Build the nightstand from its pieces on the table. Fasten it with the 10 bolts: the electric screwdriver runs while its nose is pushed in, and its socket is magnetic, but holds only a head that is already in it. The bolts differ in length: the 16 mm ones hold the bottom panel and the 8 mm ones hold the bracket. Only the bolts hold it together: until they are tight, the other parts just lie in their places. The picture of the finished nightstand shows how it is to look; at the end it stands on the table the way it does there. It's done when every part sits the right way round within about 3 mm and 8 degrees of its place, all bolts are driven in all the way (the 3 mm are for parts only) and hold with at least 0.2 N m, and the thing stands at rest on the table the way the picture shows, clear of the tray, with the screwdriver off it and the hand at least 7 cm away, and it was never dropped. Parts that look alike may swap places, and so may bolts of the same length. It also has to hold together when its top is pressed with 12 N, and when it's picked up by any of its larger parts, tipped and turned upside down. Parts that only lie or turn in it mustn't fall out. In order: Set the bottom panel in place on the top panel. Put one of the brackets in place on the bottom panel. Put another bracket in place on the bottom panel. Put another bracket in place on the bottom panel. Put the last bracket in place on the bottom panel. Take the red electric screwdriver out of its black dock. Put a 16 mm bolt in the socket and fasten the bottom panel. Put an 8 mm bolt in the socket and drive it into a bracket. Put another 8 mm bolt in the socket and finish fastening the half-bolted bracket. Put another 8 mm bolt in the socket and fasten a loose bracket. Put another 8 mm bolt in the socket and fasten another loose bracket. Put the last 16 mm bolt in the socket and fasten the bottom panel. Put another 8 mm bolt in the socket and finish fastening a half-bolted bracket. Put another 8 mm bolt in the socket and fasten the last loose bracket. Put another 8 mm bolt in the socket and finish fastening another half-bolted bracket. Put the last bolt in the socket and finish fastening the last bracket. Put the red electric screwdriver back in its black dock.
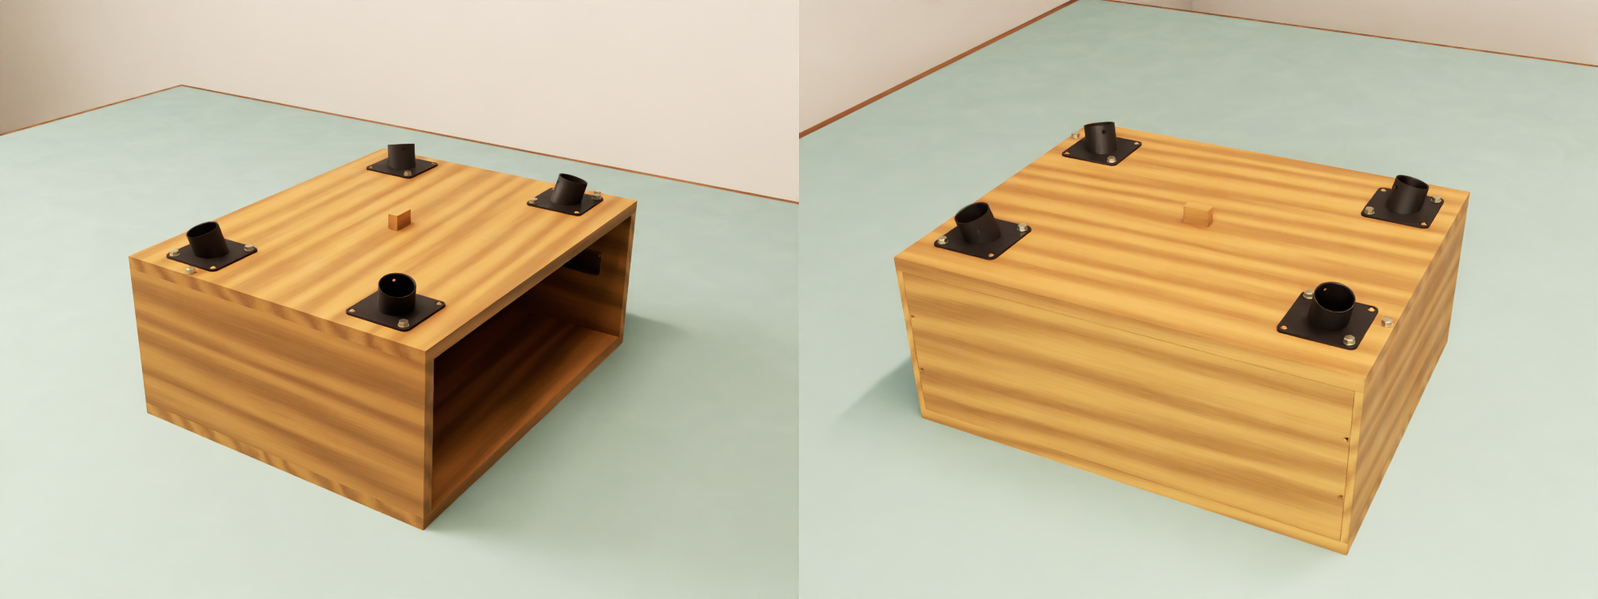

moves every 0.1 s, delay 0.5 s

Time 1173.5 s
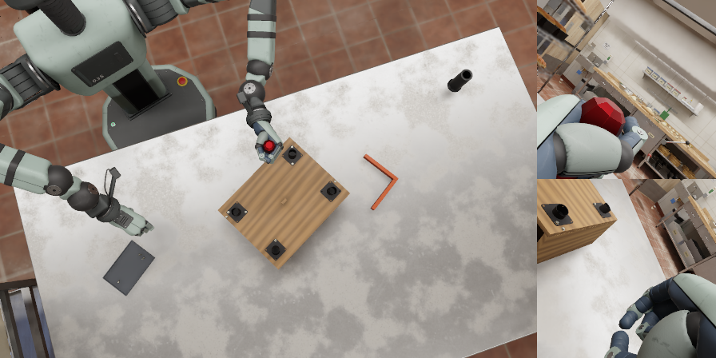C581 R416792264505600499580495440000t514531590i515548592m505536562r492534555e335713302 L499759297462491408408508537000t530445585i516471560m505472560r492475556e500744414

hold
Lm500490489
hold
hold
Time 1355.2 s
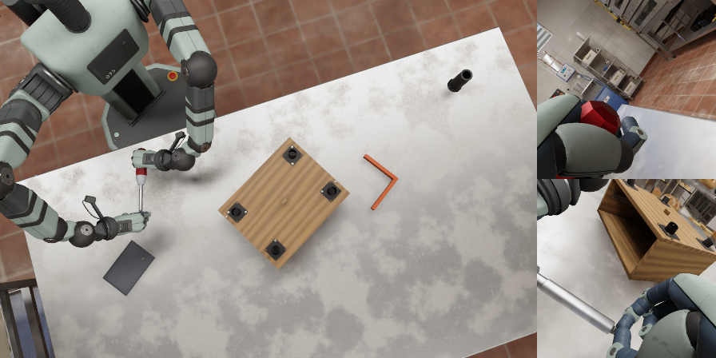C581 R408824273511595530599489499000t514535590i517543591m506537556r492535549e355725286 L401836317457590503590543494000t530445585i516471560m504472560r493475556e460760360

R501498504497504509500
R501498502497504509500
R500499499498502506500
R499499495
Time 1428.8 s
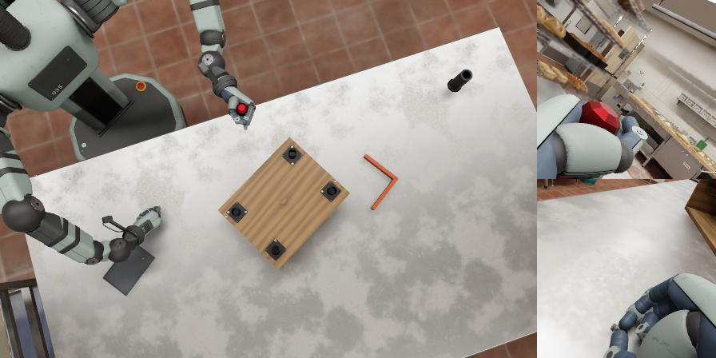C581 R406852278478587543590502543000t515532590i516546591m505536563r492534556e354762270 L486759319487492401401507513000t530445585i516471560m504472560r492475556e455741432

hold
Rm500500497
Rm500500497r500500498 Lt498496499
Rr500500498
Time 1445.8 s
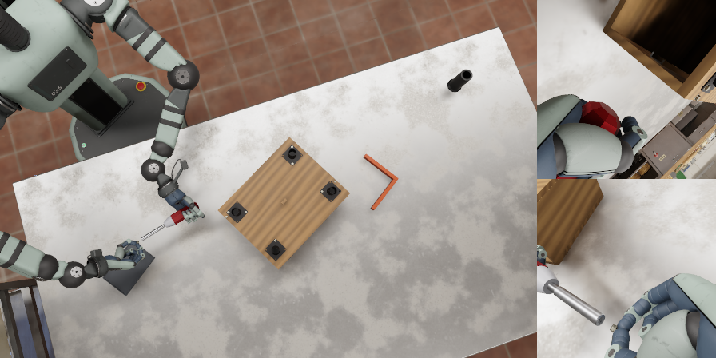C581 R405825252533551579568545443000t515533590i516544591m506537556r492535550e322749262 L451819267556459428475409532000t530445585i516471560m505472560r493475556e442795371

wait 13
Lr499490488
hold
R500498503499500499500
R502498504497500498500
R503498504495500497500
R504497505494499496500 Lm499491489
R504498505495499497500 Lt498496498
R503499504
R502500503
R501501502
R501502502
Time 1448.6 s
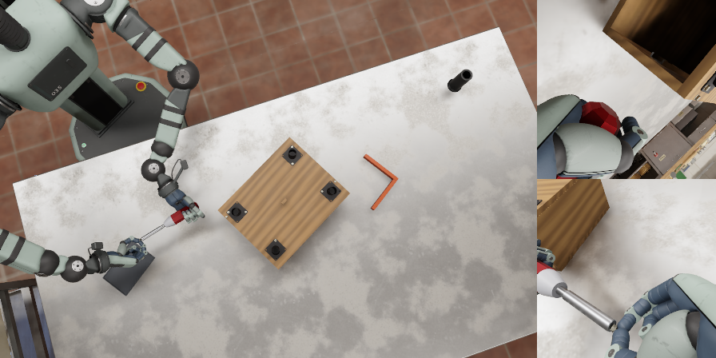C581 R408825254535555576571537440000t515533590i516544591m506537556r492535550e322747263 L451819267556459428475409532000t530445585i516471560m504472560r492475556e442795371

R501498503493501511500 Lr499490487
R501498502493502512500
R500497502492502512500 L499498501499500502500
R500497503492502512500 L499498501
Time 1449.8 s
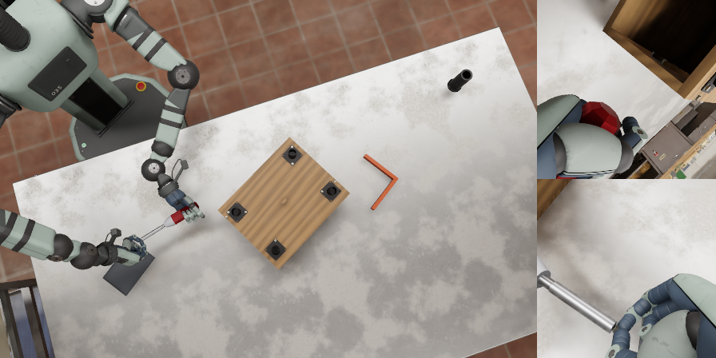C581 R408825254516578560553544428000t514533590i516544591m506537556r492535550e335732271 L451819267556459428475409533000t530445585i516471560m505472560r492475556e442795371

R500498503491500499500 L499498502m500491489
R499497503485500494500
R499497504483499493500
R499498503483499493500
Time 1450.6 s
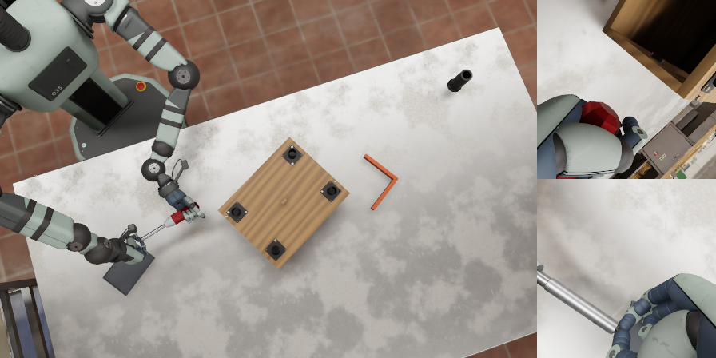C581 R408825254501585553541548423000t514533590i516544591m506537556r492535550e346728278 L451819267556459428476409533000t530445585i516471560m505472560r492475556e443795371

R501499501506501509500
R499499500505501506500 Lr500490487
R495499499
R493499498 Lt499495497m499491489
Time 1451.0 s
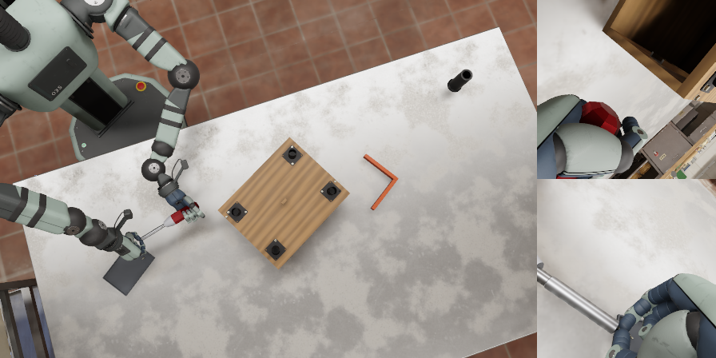C581 R408824254507594534544528415000t514533590i516544592m506537556r492535550e345723281 L451819267556459428476409533000t530445585i516471560m505472560r492475556e443795371

R493499498
R495500499500500501500
Lr499490487
Ri500498499m500501500
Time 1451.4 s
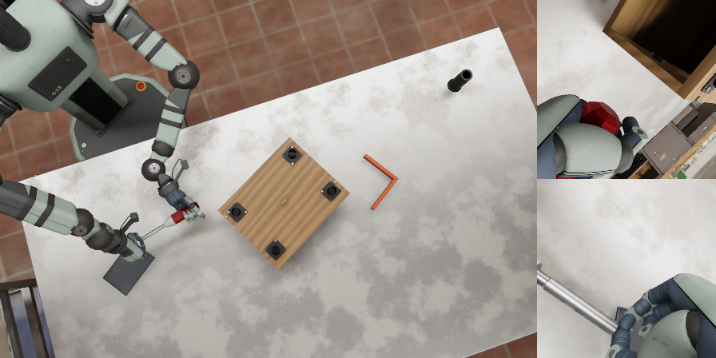C581 R408824254499592540540537416000t514533590i516544591m506537556r492535550e349724283 L451819267556459428476409533000t530445585i516471560m505472560r492475556e442795371

Li502491486
Lm500490489
Lt498496498
hold
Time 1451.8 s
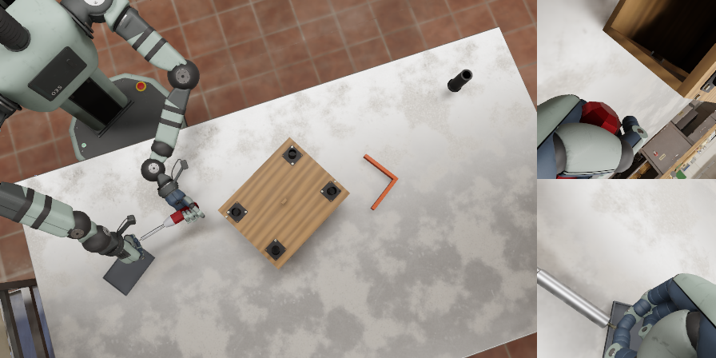C581 R405824252498591541539538416000t515534590i516543591m506536556r492535550e348724282 L451819267556459428476409533000t531445585i517471560m504472560r493475556e442795371

Lm501491489
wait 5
Li501491486
hold
hold
hold
Lt498496498
hold
Lm500490489
Lr499490487
hold
hold
hold
hold
Lm499491489
Li502491486
hold
Lt497496497
hold
hold
Lt498496498m500490489
hold
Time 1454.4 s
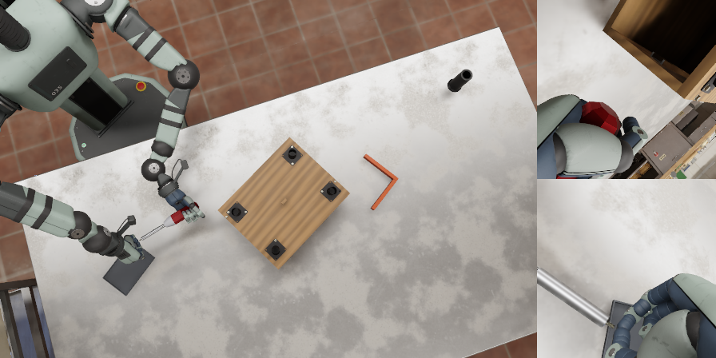C581 R405824252497591541539539416000t515534590i516543591m506537556r492535550e348724282 L451819267556459428476409533000t530445585i516471560m504472560r493475556e442795371

hold
Lm501491489
hold
hold
hold
hold
hold
Lt499496498i502492486
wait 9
Lt498495497
Lm500490489
hold
hold
hold
hold
Lm499491489
hold
hold
hold
hold
hold
Lm500491489
hold
Li502492485
Lm501490489
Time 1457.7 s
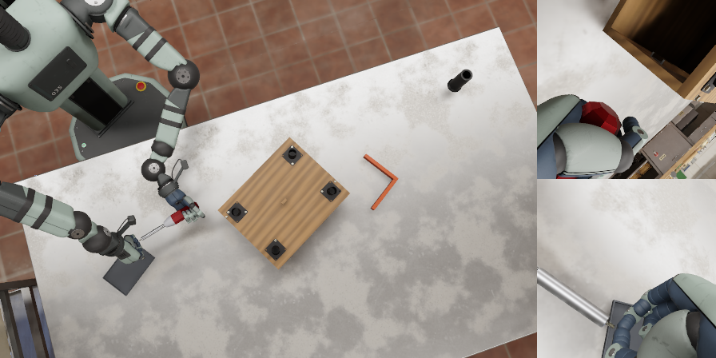C581 R405824252497591541539539416000t515534590i516543591m506537556r492535550e348724282 L451819267556459428476409533000t530445586i517471560m504472560r493475556e442795371

R499498501i500499499
R498496499t500499500i500502500m500499503r500500502 L501498502
R498494498t500497501i499504501m500500504r500499505 L502494503500500499500
R497493497i499505501 L503487503501500497500
R497493497m499501503r500500504 L504477503503501495500
R498494498 L505466502504501492500
L505458502505501490500
R500498501m500500501 L505453501505502489500
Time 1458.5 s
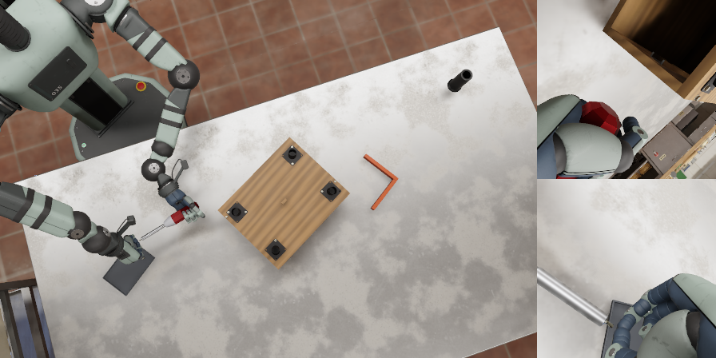C581 R405824252497591541539539416000t515534590i516544591m506537556r492535550e348724282 L452819267556459428476409533000t531445586i517471560m505472560r493475556e443795371

R501495502499499499500 L505450501506502488500
R503488503498498498500 L505449501506502487500
R507478504497495497500m500499501 L503449501506502487500
R511468505496493497500 L503449502506501488500t498495496m500491489
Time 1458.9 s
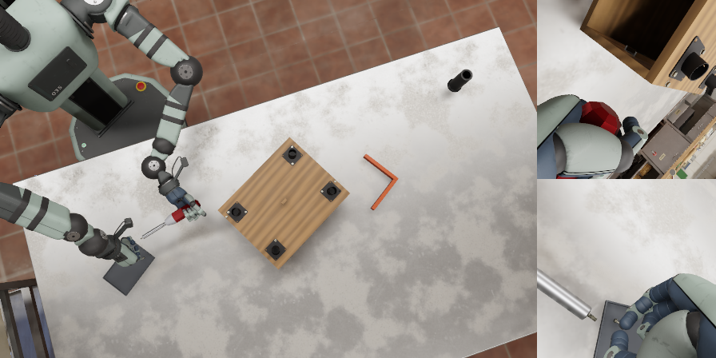C581 R404821250497591541539539416000t515531591i515548592m505537560r492534555e347723282 L453810268552457426468410530000t531445586i517471560m505472560r493475556e446790372

R516463506494491495500 L504450503506501488500
R521464508493489494500 L505451503506502487500
R528472510492487493500 L510456502507503485500i501491486
R536481511490485492500 L516464500508503482500t498496498
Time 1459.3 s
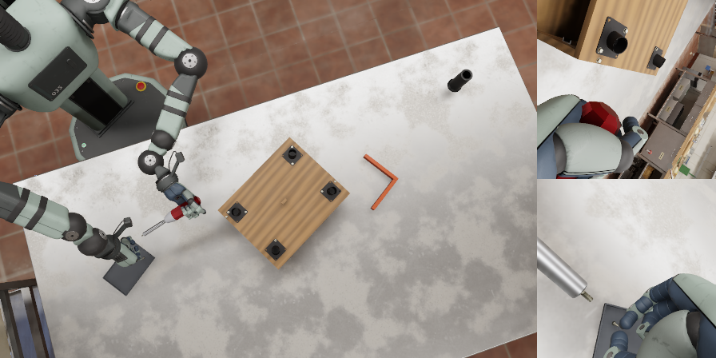C581 R405819250498592540541537416000t515531591i515549592m505537561r492534556e346722283 L455790267541455421453415523000t531445586i517471560m505472560r493475556e450781375

R543490512489484491500 L525476499509503479500
R546496513489483490500 L534486499511503476500m499490489
R548499513489482490500 L540493499513503473500
R548499514489482490500 L542495498513504472500
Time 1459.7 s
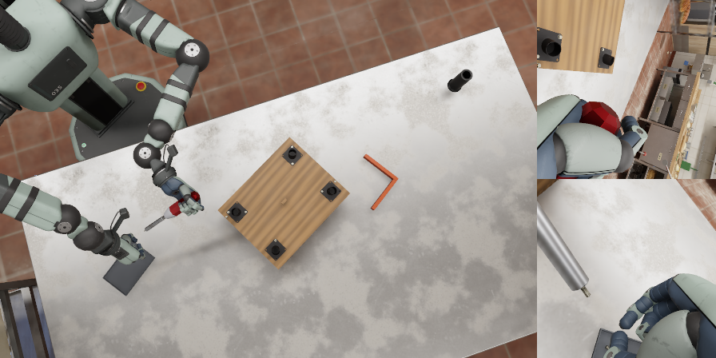C581 R412805252499595532554527420000t515531591i515549592m505536562r492534556e344715288 L457769268531455416437424517000t530445585i517471560m505472560r493475556e452774377

R548499514489483489500 L543496499513504472500
R548499513489482489500 L543495499513504472500
R547499512489483490500 L539496499512503474500i502491486
R547500513489483490500 L534496498510503478500t498497498
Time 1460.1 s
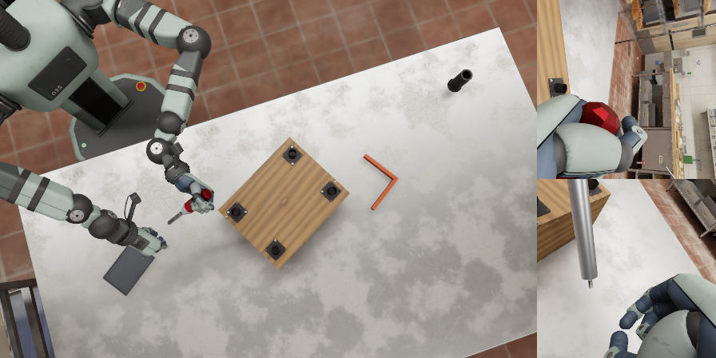C581 R430800256506598518574508433000t515531591i515549592m505536562r492534556e351716292 L466758267513460409417446512000t530445585i516471560m505472560r493475556e455763381

R543500512490485491500 L526498499508502485500m501491489
R538499510492487492500 L517497500505501491500
R528498508495491494500 L508498501502500496500t498497499
R518499506497495496500 L501498501501500498500
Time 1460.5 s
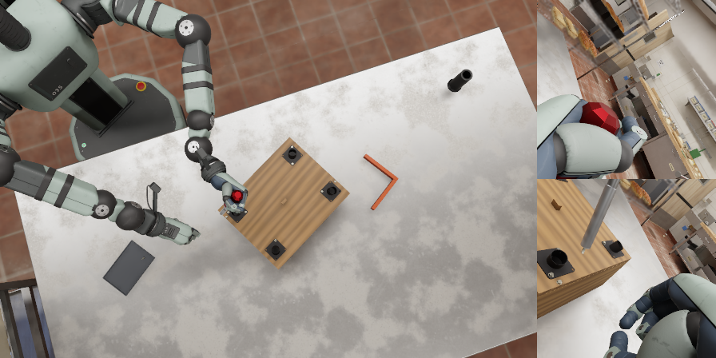C581 R449800261516599506587489452000t515531591i515549592m505536562r492534556e361724293 L482757265497474403403478509000t530445585i516471560m504472560r492475556e455755383

R508499504498498498500
hold
hold
R498499500
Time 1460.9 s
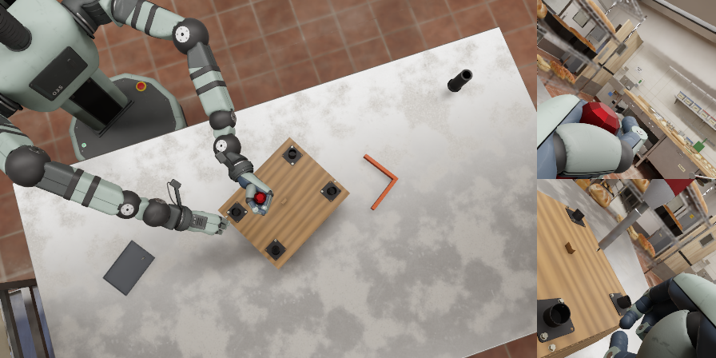C581 R471800265529596496593471479000t515531591i515549592m505536562r492534556e371735294 L497757264487490401401506512000t530445585i516471560m505472560r492475556e454755380

hold
hold
hold
hold
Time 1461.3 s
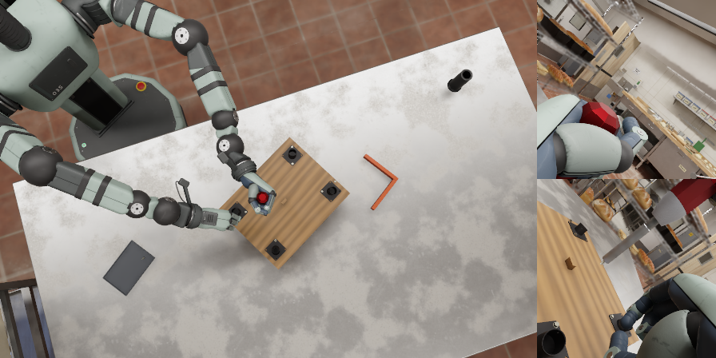C581 R477800267532594494593467485000t515531591i515549592m505536562r492534556e374740295 L498757264487491401401507512000t530445586i516471560m505472560r492475556e453755379

B500501499
L498498500501500499500t499496498 B503507493
Li502491486 B509520482
B515533469
B520544459
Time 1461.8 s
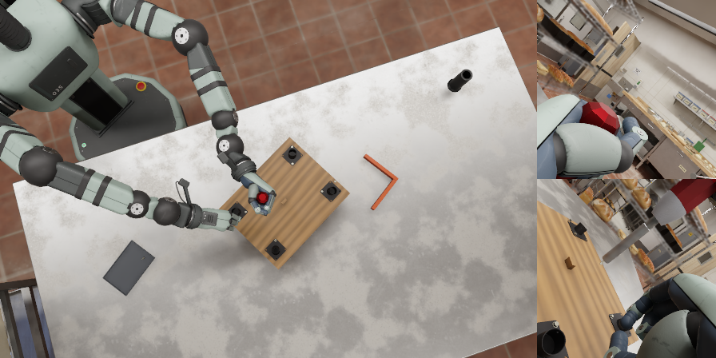C581 R477800267533594494593467484000t515531591i515549592m505536562r492534556e374740295 L498757264487491401401507512000t530445586i516471560m505472560r493475556e453755379

B523551453
L501499503t498496497 B524553451
B523551452
B521545458
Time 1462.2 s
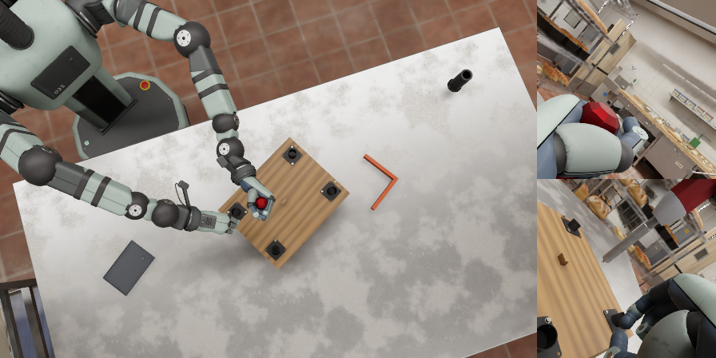C581 R477800264533594493592466481000t515531591i515549592m505536562r492534556e375740296 L497756260483491402402508516000t531445586i516471560m505472560r493475556e457755378

B516535467
Lm500490489 B510522479
B504510490
B502509491
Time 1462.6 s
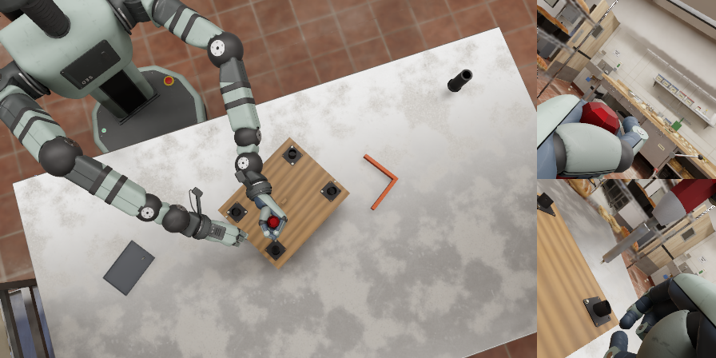C581 R482801255531594489589467468000t515531591i515549592m505536562r492534556e384740300 L502757249470491405405507529000t531445586i516471560m505472560r493475556e476755371

B502520482
B505534470
B508546461
B509554455
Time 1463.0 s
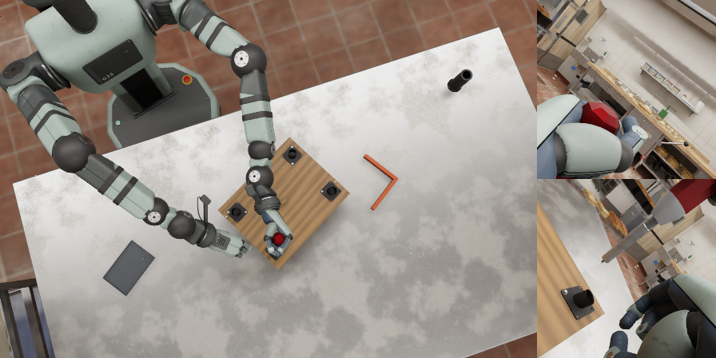C581 R484801249530594486586467461000t515531591i515549592m505536562r492534556e391740303 L504758241462491408407507537000t530445585i516471560m505472560r493475556e489755364

B509556452
B509554452
B509549457
B507539465
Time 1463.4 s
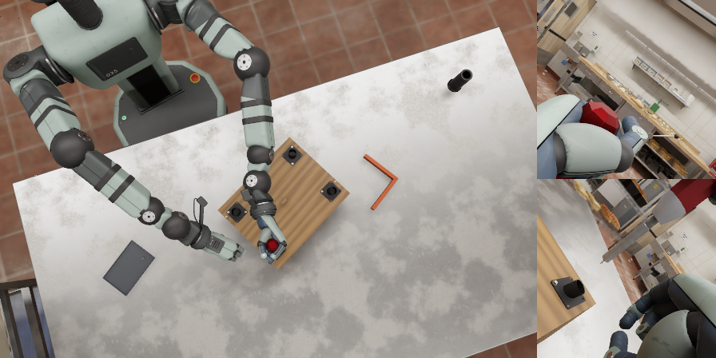C581 R481800247530594485583466456000t515531591i515549592m505536562r492534556e393740306 L499756238457492410410508542000t530445585i516471560m505472560r493475556e495755361

B504526477
B502513489
hold
hold
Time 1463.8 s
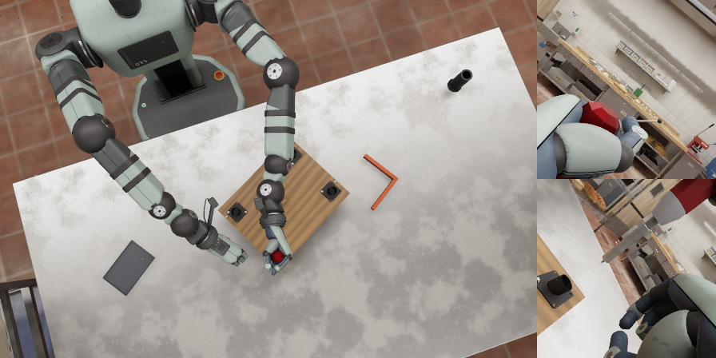C581 R483800244527594481577467445000t515531591i515549592m505536562r492534556e402740314 L501757232445491417416507554000t530445585i516471560m505472560r493475556e511755355

hold
hold
hold
hold
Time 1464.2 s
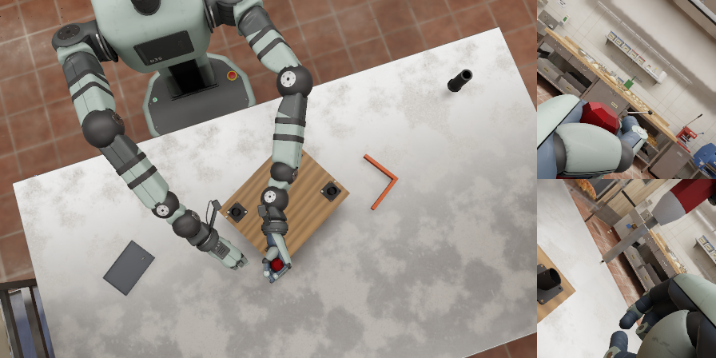C581 R483800241525594479573467440000t515531591i515549592m505536562r492534556e407740317 L499757228439491421421507560000t530445585i516471560m505472560r493475556e518755350

hold
Lt498496498
hold
Lm499490489
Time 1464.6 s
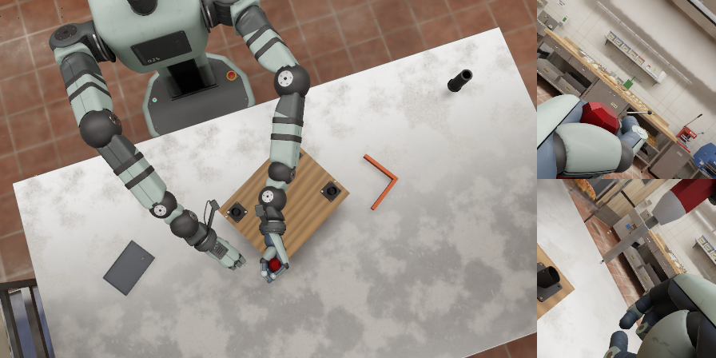C581 R482800241525594479573467440000t515531591i515549592m505536562r492534556e407740317 L499757228439491421421508560000t530445585i516471560m505472560r493475556e518755350

Li502491487
hold
hold
Lm500490489
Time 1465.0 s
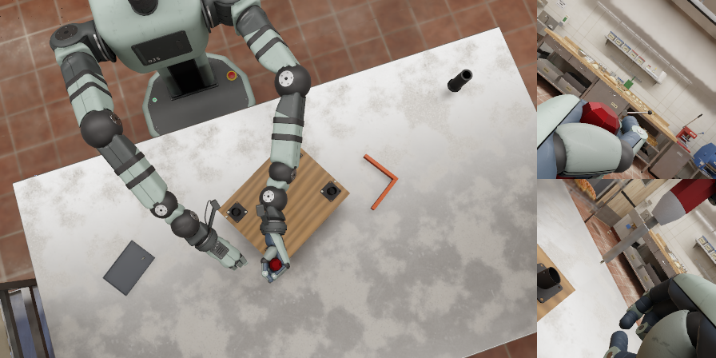C581 R482800241525594479573467440000t515531591i515549592m505536562r492534556e407740317 L499757228439491421421508560000t530445585i516471560m505472560r493475556e518755350

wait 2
L499502502m501490489
L499507502
L500514503
L500520503
L500523503
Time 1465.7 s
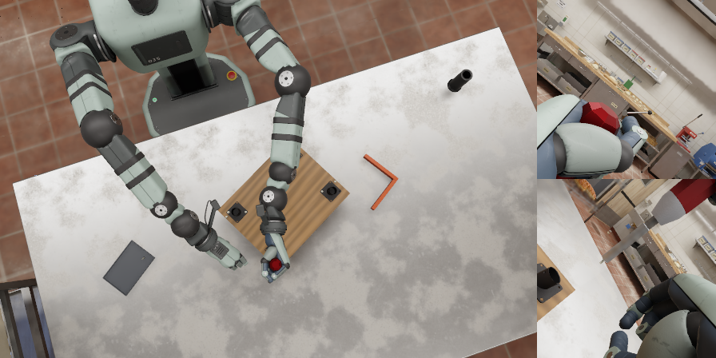C581 R482800241525594479573467440000t515531591i515549592m505536562r492534556e407740317 L499757228439491421421508560000t530445585i516471560m504472560r492475556e518755350

L500523503
L500519503
L499514502
L498509501
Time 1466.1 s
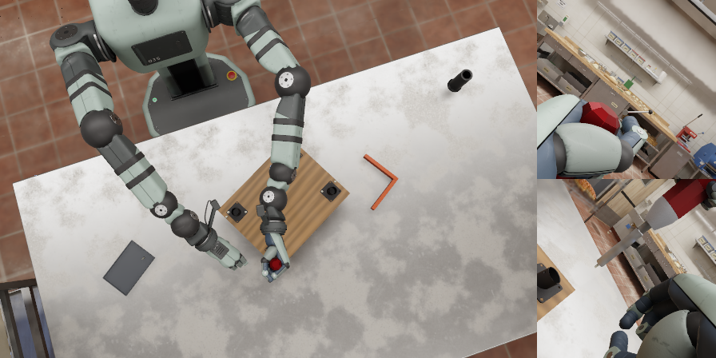C581 R482800241525594479573467440000t515531591i515549592m505536562r492534556e407740317 L499760228439491421421508560000t530445585i516471560m505472560r493475556e519757350

L498506501
L499502502
hold
Lm500490489
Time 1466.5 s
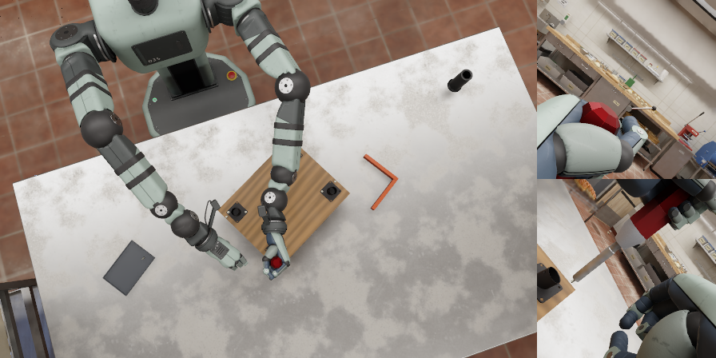C581 R482800241525594479573467440000t515531591i515549592m505536562r492534556e407740317 L500771229439491421421507560000t530445585i516471560m505472560r493475556e519762349

Li502491486
hold
hold
hold
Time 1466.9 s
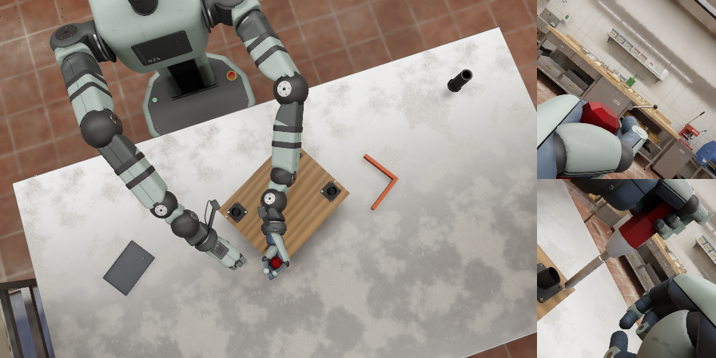C581 R482800241525594479573467440000t515531591i515549592m505536562r492534556e407740317 L499774228439491421421508560000t530445585i516471560m505472560r493475556e518765348

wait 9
Lm499490489
Lt497496498
hold
hold
Lm500490489
hold
hold
Lm501490489
hold
hold
